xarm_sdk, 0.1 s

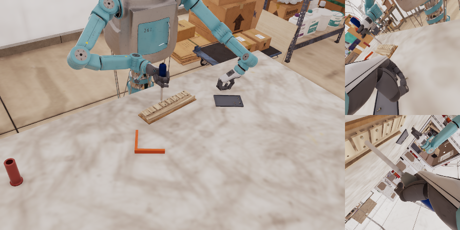R 503 -167 174, 94 -33 -2, 33 94 0, 0, tips 37 63 103, 19 34 73, 6 33 72. L 524 219 10, 0 0 -100, 31 95 0, 0, tips 17 -39 106, 19 -53 108, 6 -43 69. Base. Camera 1548 -922 1060, -61 47 -64, 57 82 6
right.set_servo_cartesian([503.5, -166.5, 174.2, 170.7, 88.7, 151.2])
right.set_gripper_position(0)
right.move_thumb(36.8, 63.0, 102.8)
right.move_index(19.4, 34.1, 72.8)
right.move_middle(5.6, 33.0, 72.1)
left.set_servo_cartesian([524.5, 219.3, 9.8, -179.9, -0.2, 161.9])
left.set_gripper_position(0)
left.move_thumb(17.5, -39.4, 105.9)
left.move_index(19.0, -52.5, 107.7)
left.move_middle(6.2, -43.5, 69.4)
base.move(0.0, 0.0, 0.0)

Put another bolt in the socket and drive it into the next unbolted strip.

right.set_servo_cartesian([503.3, -166.5, 174.6, 171.8, 88.4, 152.2])
right.move_thumb(34.5, 65.6, 102.0)
right.move_index(22.1, 46.2, 55.4)
right.move_middle(5.2, 44.0, 57.1)
left.set_servo_cartesian([524.4, 219.3, 9.8, -179.9, -0.2, 161.9])
left.move_thumb(17.7, -41.0, 104.9)
left.move_index(19.1, -51.6, 107.1)
left.move_middle(6.2, -43.6, 69.8)
